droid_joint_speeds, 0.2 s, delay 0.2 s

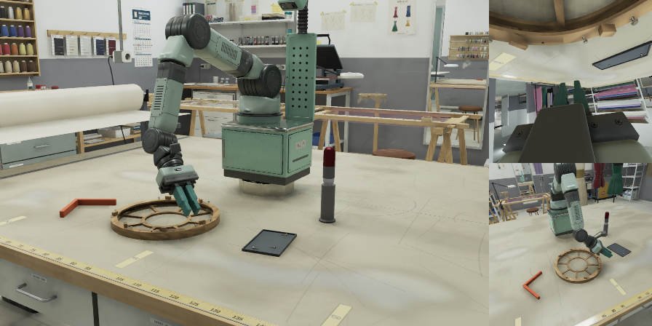R joints 7 60 4 101 91 44 24, 542 90 91, 31 70 -64, -92 39 -1, 15. Camera 1460 827 465, -83 -52 -22, -53 85 0

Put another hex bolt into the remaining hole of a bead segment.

[-0.68, -0.13, -0.27, -0.11, -0.69, -0.30, 0.91, 0.80]
